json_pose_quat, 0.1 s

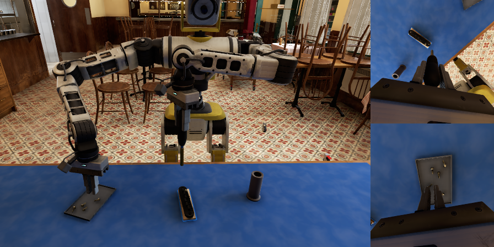R 423 -372 52, 9 -2 -100, -22 -97 0, 10. L 364 -77 261, 0 0 -100, -86 -50 0, 31. Base. Camera 1024 -98 588, -90 4 -44, 4 100 2
{"right": {"position": [0.423, -0.372, 0.052], "rotation": [0.003, 0.993, -0.113, 0.044], "gripper": 0.010}, "left": {"position": [0.364, -0.077, 0.261], "rotation": [0.002, 0.867, -0.499, 0.001], "gripper": 0.031}, "base": [0.000, 0.000, 0.000]}

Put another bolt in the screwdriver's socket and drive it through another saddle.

{"right": {"position": [0.430, -0.395, 0.042], "rotation": [0.000, 0.986, -0.165, 0.004]}, "left": {"position": [0.364, -0.078, 0.263], "gripper": 0.000}}
